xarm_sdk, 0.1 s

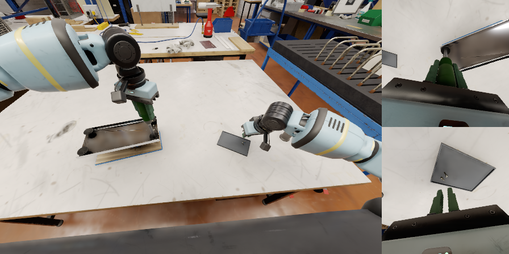R 538 -297 58, 36 2 -93, -6 100 0, 12. L 531 125 227, 0 -1 -100, 40 92 -1, 30. Base. Camera 195 -6 537, 65 -5 -76, -8 -100 0
right.set_servo_cartesian([537.7, -296.8, 57.5, 179.9, 21.0, -176.6])
right.set_gripper_position(94)
left.set_servo_cartesian([530.7, 124.6, 227.0, -179.5, 0.0, 156.4])
left.set_gripper_position(236)
base.move(0.0, 0.0, 0.0)

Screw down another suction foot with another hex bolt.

right.set_servo_cartesian([538.2, -297.9, 41.2, 179.9, 21.0, -172.3])
left.set_servo_cartesian([530.8, 125.3, 222.1, -179.7, -0.2, 156.4])
left.set_gripper_position(7)
base.move(-0.1, -0.1, 0.0)
